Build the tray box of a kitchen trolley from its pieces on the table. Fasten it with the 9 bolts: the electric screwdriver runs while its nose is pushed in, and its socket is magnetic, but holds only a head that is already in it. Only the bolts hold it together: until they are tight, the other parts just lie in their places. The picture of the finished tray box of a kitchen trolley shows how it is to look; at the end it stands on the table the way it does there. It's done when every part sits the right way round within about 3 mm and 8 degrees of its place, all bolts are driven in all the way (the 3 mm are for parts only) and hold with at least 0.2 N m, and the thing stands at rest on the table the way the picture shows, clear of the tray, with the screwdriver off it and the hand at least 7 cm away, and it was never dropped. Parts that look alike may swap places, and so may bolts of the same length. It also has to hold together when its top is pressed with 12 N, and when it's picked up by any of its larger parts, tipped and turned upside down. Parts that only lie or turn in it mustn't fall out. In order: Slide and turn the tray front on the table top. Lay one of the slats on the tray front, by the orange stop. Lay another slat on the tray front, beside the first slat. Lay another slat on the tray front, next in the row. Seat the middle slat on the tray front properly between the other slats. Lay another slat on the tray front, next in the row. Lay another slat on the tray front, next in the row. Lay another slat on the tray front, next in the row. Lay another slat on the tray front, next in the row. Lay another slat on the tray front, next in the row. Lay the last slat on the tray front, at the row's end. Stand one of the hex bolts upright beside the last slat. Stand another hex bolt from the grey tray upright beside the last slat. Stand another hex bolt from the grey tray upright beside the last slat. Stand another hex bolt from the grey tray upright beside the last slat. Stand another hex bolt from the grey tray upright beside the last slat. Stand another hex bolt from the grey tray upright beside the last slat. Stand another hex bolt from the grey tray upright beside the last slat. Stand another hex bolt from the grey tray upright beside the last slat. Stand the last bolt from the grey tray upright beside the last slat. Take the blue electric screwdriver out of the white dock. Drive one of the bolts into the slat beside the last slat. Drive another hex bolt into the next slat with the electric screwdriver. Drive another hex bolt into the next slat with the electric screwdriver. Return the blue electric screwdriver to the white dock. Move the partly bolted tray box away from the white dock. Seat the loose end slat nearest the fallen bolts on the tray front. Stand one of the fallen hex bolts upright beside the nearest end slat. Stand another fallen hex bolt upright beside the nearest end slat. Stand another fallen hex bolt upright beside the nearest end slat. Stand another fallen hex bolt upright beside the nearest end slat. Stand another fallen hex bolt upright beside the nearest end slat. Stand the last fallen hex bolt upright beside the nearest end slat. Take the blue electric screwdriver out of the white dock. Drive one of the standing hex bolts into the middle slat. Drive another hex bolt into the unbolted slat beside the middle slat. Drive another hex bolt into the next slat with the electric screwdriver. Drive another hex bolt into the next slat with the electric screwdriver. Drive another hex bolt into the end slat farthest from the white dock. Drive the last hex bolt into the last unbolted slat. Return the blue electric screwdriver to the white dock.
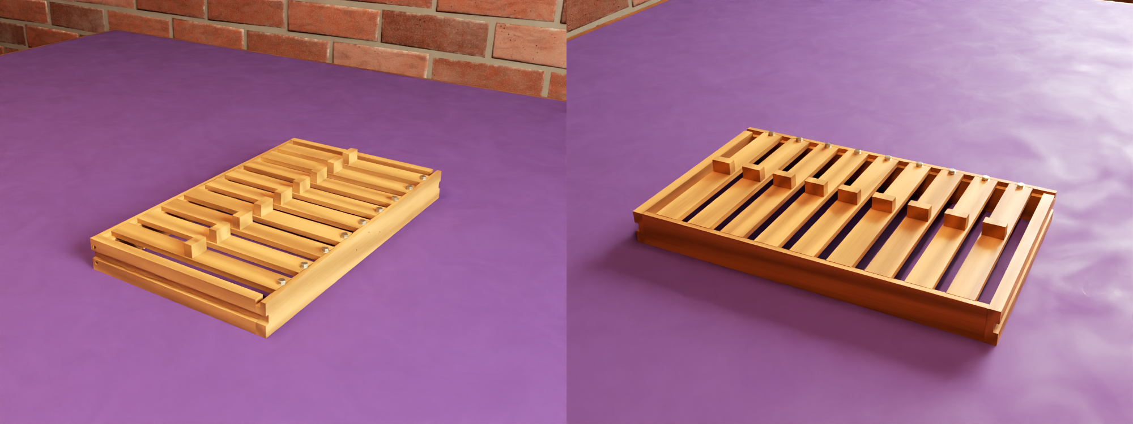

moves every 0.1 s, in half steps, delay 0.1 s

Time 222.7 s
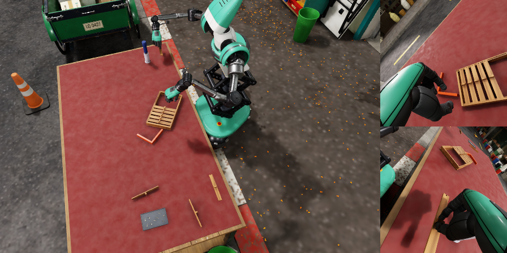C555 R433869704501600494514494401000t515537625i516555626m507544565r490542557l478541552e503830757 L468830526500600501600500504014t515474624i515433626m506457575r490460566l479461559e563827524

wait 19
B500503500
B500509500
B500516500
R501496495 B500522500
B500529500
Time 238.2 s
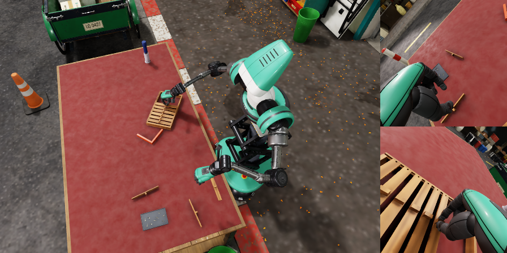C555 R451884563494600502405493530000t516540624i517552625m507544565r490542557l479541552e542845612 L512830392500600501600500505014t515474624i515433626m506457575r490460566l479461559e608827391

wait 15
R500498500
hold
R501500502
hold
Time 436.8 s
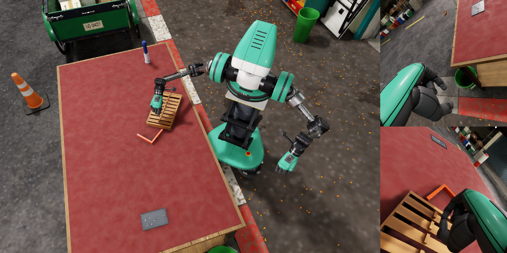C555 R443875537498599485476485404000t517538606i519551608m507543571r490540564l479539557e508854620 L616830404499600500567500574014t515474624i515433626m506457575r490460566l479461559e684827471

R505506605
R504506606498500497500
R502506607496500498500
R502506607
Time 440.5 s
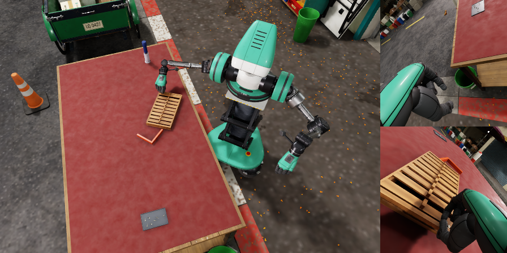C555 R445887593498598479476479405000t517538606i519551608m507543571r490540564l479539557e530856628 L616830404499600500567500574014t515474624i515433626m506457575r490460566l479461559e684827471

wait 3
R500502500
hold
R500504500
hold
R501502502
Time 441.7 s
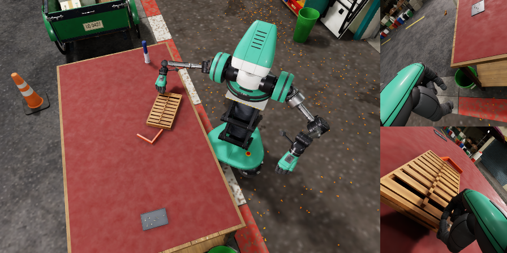C555 R445888593498598479476480405000t517538606i519551608m507543571r490540564l479539557e530856628 L616830404499600500567500574014t515474624i515433626m506457575r490460566l479461559e684827471

R500502500
R500502500
R500502500
R500500500
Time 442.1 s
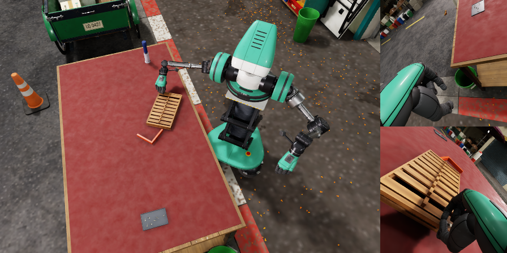C555 R445889593498598479476479405000t517539606i519551608m507543571r490540564l479539557e530856628 L616830404499600500567500574014t515474624i515433626m506457575r490460566l479461559e684827471

hold
hold
hold
hold
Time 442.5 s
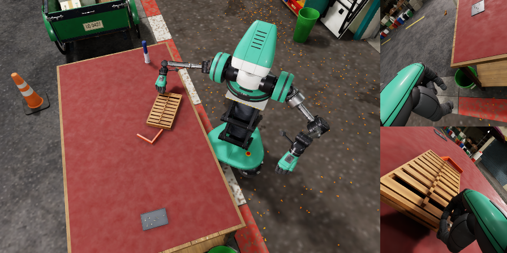C555 R445889593498598479476480405000t518539606i519551608m507543571r490540564l479539557e530856628 L616830404499600500567500574014t515474624i515433626m506457575r490460566l479461559e684827471

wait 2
Ri500499500
Rt500499500i500501500
hold
Rt500497500i500502500
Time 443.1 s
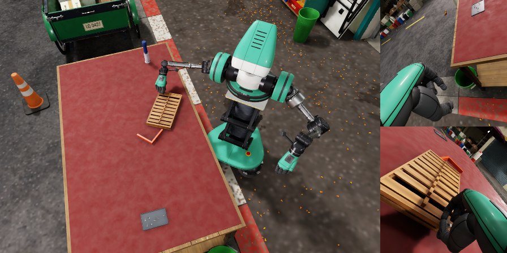C555 R445889593498598479476480405000t517538606i519552608m507543571r490540564l479539557e530856628 L616830404499600500567500574014t515474624i515433626m506457575r490460566l479461559e684827471

Rt500497500i499503500
Rt500497500
hold
Rt500498501
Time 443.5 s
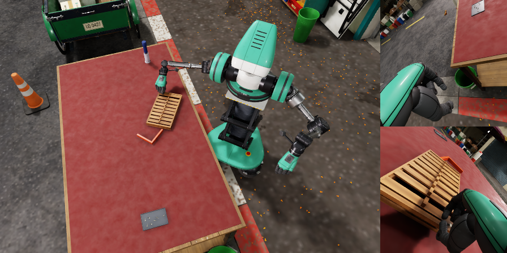C555 R445889593498598479476480405000t517536606i519554608m507543571r490540564l479539557e530856628 L616830404499600500567500574014t515474624i515433626m506457575r490460566l479461559e684827471

Rt500498501
hold
hold
hold
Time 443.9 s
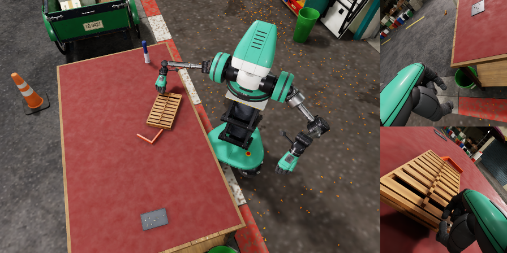C555 R445888593498598479476480405000t517535606i519555608m507543571r490540564l479539557e530856628 L616830404499600500567500574014t515474624i515433626m506457575r490460566l479461559e684827471

hold
Rt500499501
R500496500
R500492500
R498486501t500501500i500502500
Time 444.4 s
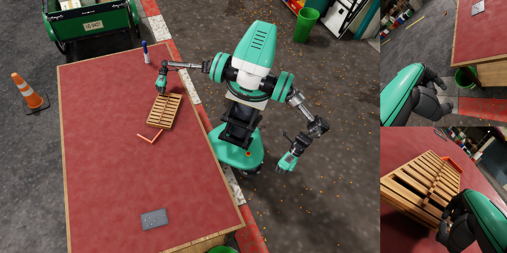C555 R445888593498598479476480405000t517534607i519555608m507543571r490540564l479539557e530856628 L616830404499600500567500574014t515474624i515433626m506457575r490460566l479461559e684827471

R494472501t500499500i499505500m500500502r500500501l500500501
R484450505t500500499r500500502l500500502
R478436506m500500502
R480442505499500498500i500501500
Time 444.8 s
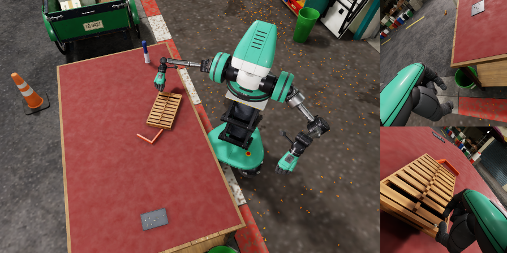C555 R442880594498598479476480405002t517534606i518559608m507543573r490540565l479539558e528855629 L616830404499600500567500574014t515474624i515433626m506457575r490460566l479461559e684827471

R486460504r500500501l500500501
R494480501t500500501
hold
hold
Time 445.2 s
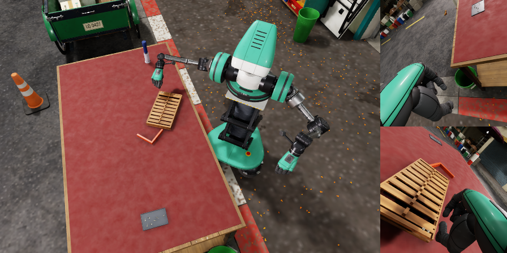C555 R440873594499598479476479405003t517534606i518560608m507543574r490540566l479539560e523852630 L616830404499600500567500574014t515474624i515433626m506457575r490460566l479461559e684827471

hold
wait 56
B505503502
B512508506
B521513510
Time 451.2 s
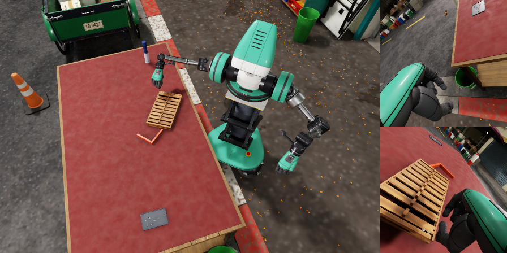C555 R440873593499598479477479405003t517534607i518560608m507543574r490540566l479539560e523852629 L617829404499600500566501575014t515474624i515433626m506457575r490460566l479461559e684827470

B528517513
B534521516
B538524518
B540525519
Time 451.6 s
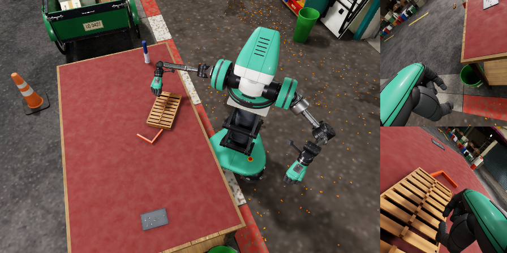C555 R440873570500598479481479404003t517534607i518560608m507543574r490540566l479539560e522852613 L625830389499600500563500578014t515474624i515433626m506457575r490460566l479461559e689827460

B540526519
B539525518
B535522517
B529518514
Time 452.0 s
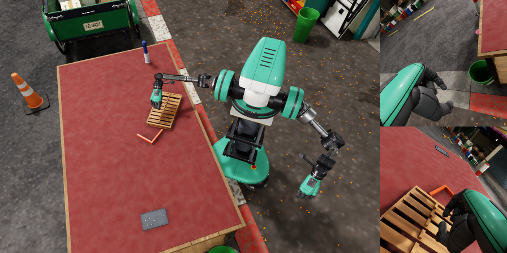C555 R443873541501598479486480403003t517534607i518560608m507543574r490540566l479539560e522852588 L637830370499600500559500581014t515474624i515433626m506457575r490460566l479461559e697827445

B522514511
B514509507
B507504503
B506502502
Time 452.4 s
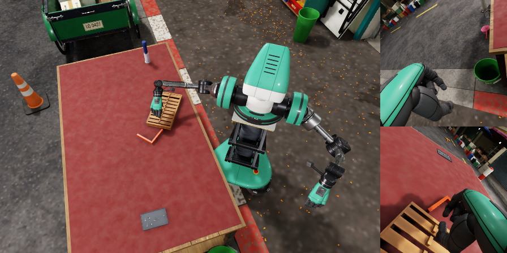C555 R444873527501598479489480403003t517534607i518560608m507543574r490540566l479539560e522852574 L644830361499600500556500583014t515474624i515433626m506457575r490460566l479461559e702827437

B512505505
B520509509
B528512512
B534515514
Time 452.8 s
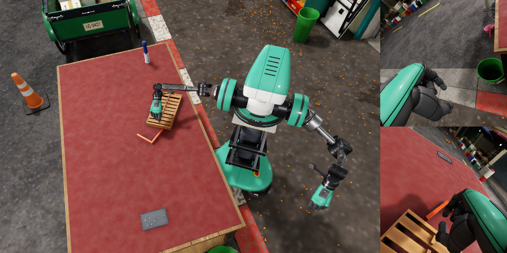C555 R445873518502598479491479403003t517534607i518560608m507543574r490540566l479539560e522852567 L647830356499600500555501584014t515474624i515433626m506457575r490460566l479461559e704827433

B538517516
B540518517
B541519518
B540519517
